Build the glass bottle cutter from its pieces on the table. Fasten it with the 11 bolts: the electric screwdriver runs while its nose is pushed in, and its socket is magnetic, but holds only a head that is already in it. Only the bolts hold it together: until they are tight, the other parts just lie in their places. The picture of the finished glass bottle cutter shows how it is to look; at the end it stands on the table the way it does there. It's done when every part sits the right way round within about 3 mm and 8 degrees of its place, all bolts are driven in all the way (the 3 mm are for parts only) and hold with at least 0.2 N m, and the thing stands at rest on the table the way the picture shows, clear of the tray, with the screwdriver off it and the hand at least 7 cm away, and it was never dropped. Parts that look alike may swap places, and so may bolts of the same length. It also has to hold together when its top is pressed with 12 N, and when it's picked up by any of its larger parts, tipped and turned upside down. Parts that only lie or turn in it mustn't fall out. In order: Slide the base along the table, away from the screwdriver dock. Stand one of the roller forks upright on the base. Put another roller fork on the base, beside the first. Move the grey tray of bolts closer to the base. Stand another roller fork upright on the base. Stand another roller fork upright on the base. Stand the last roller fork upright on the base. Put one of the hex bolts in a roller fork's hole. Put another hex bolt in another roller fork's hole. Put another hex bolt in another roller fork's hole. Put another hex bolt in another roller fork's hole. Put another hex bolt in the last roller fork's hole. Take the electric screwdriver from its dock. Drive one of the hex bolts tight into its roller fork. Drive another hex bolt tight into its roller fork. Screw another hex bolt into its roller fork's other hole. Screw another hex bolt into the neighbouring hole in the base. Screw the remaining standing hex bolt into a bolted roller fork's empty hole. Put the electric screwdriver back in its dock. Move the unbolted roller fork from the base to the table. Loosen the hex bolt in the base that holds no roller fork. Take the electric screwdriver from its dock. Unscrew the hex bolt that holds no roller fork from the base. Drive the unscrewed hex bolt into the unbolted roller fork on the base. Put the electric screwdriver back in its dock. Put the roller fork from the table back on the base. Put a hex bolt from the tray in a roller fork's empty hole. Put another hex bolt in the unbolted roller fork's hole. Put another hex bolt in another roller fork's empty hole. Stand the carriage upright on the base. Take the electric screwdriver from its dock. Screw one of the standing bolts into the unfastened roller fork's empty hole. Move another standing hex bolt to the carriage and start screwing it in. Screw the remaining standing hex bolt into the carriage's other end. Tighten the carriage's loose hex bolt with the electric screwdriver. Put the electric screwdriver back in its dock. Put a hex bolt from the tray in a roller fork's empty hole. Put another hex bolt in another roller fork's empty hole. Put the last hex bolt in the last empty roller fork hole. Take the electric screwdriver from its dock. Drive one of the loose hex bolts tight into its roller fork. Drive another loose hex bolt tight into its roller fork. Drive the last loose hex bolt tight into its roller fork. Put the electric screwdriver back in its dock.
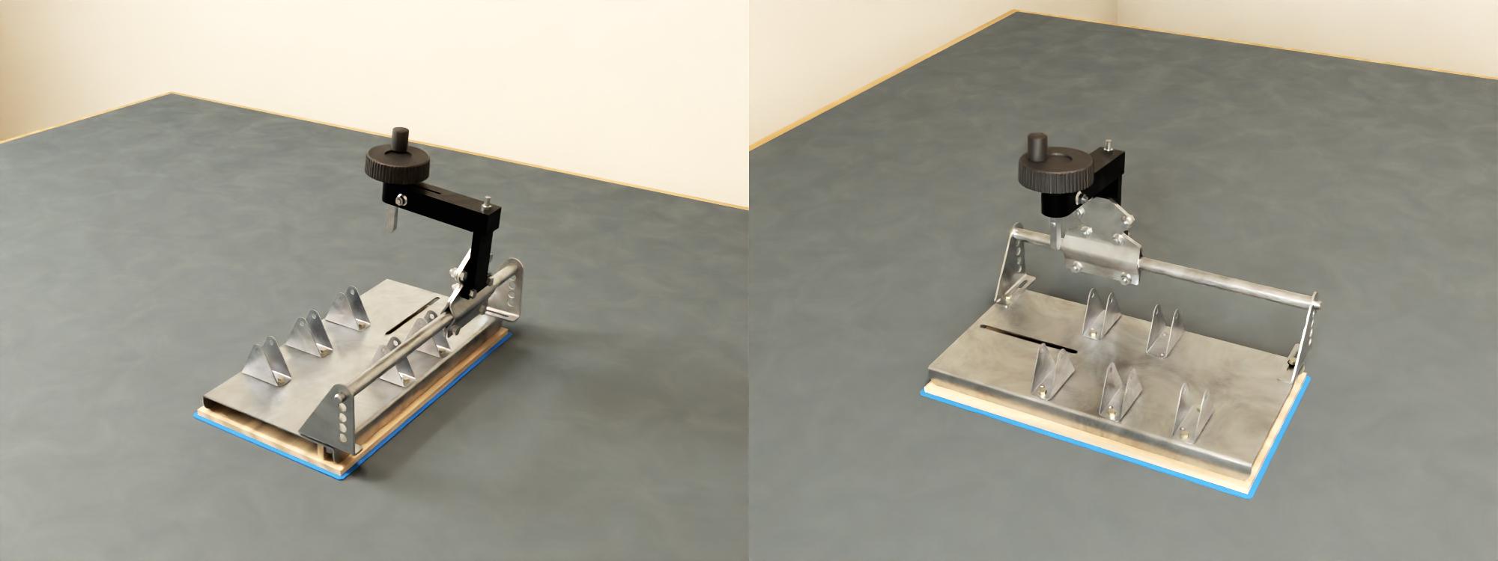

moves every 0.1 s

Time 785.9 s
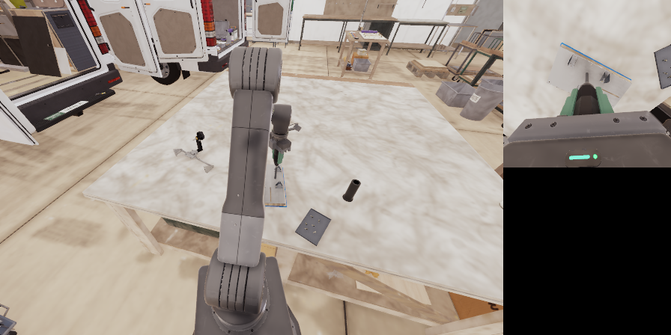C543 R529649420500600500549500413032e501534352

hold
hold
hold
hold
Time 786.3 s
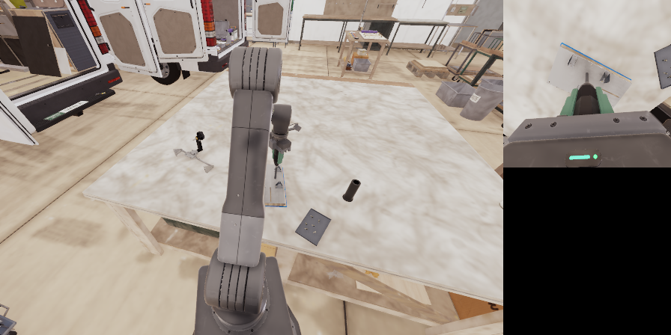C543 R529649420500600500549500413032e501534352

hold
hold
hold
hold
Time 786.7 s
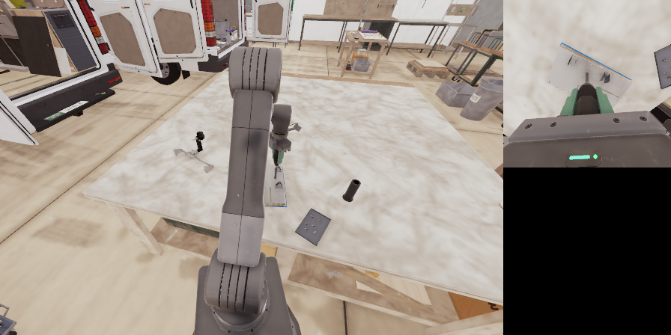C543 R529649420500600500549500413032e501534352

hold
hold
hold
hold
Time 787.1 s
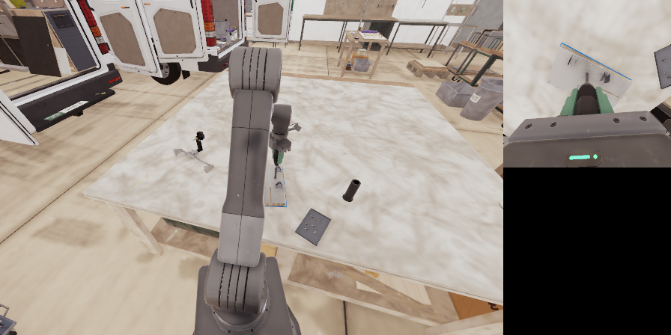C543 R529649420500600500549500413032e501534352

hold
hold
hold
hold
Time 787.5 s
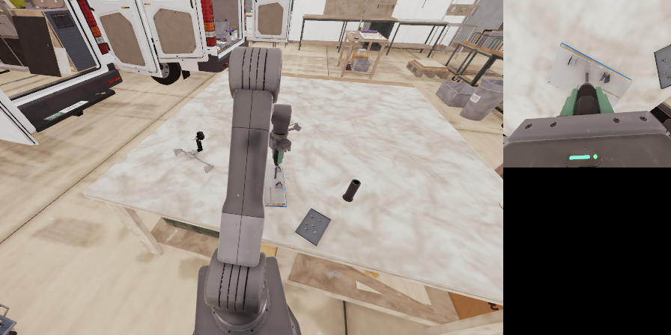C543 R529649420500600500549500413032e501534352

hold
hold
hold
hold
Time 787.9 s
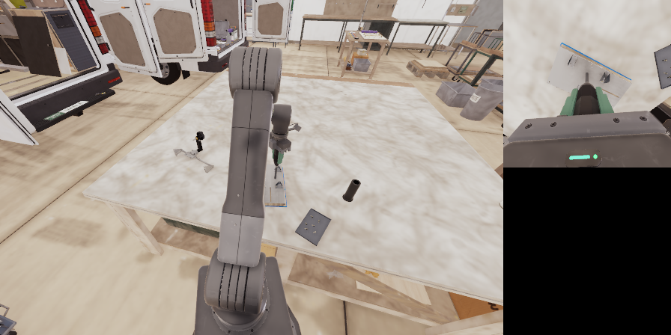C543 R529649420500600500549500413032e501534352

hold
hold
hold
hold
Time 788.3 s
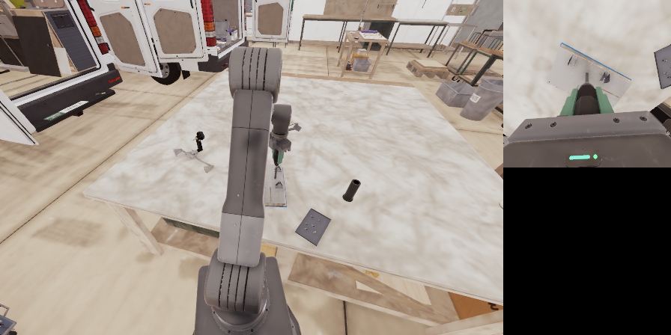C543 R529649420500600500549500413032e501534352

hold
hold
hold
hold
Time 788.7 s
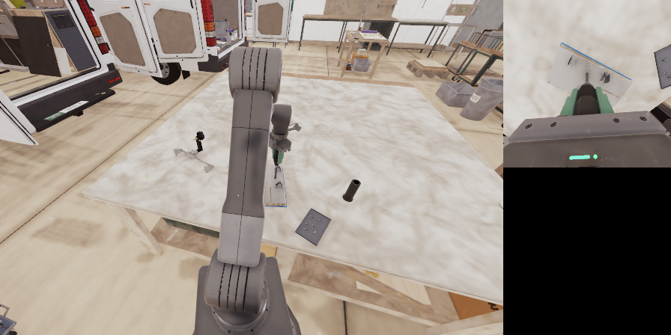C543 R529649420500600500549500413032e501534352

hold
hold
hold
hold
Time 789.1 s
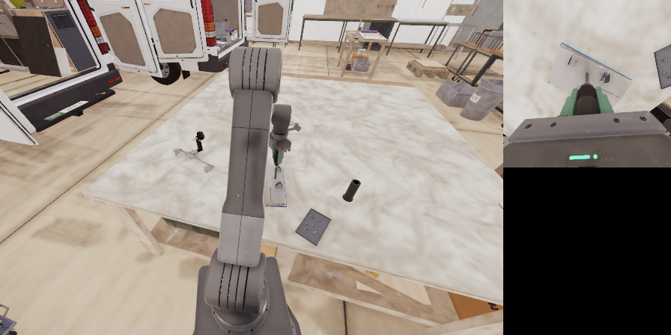C543 R529649420500600500549500413032e501534352

hold
hold
hold
hold
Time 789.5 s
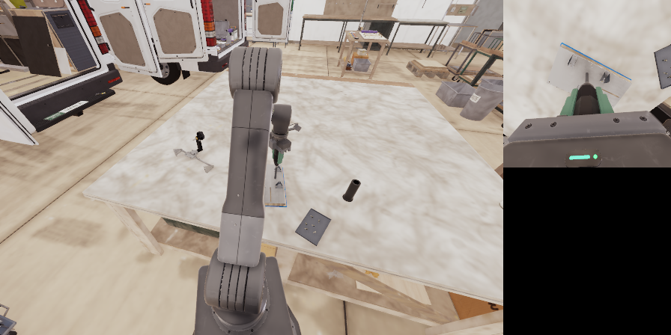C543 R529649420500600500549500413032e501534352

hold
hold
hold
hold
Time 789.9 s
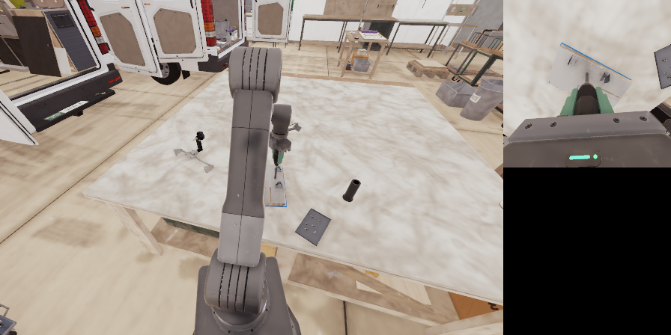C543 R529649420500600500549500413032e501534352

hold
hold
hold
hold
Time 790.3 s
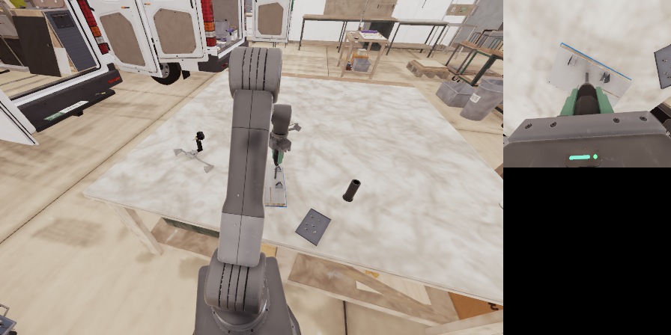C543 R529649420500600500549499413032e501534352

hold
hold
hold
hold
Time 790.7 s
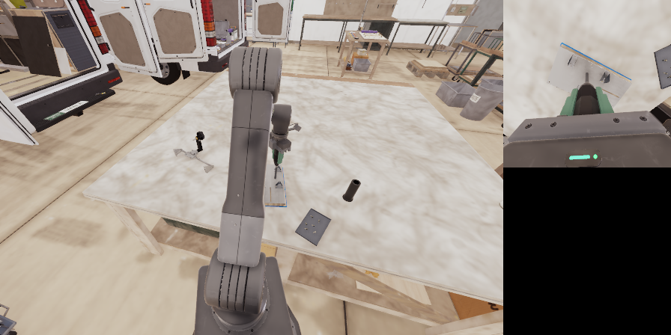C543 R529649420500600500549500413032e501534352

hold
R499500498
R499501498
R499502499
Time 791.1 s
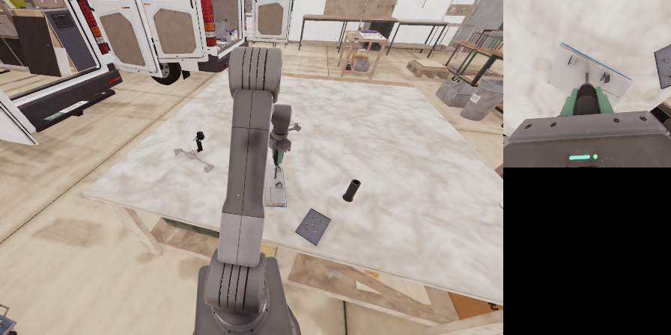C543 R529649420501600500549500413032e501534352

R499503499
R499504498
R499504498
hold
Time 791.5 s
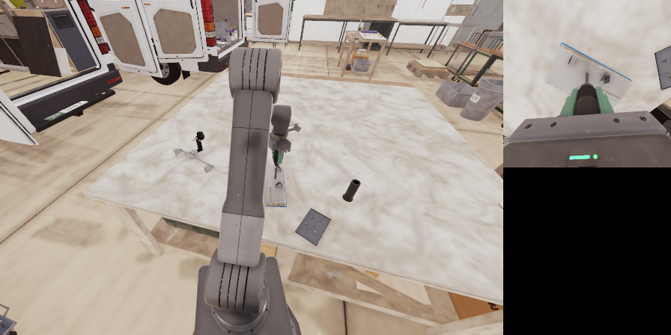C543 R529650420501600500549499413032e501534353

hold
R499503498
hold
hold
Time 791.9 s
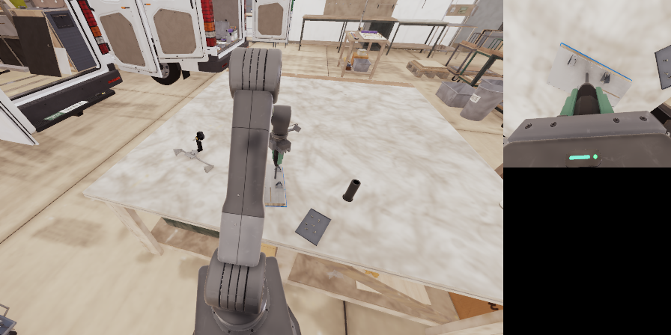C543 R529650420501600500549499413032e501534353

hold
hold
hold
hold
